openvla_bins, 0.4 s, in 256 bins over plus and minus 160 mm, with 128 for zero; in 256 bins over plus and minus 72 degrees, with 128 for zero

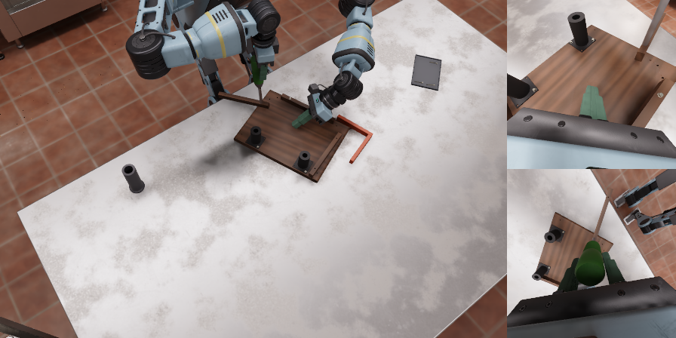R 24 -298 1297, -1 48 88, -18 -87 47, 40. L 141 -149 1418, -72 52 47, -6 -71 70, 0. Base. Camera 1961, 1 -48 -88

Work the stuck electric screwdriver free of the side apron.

131 129 128 128 114 103 93 128 128 128 128 128 128 1 128 128 128
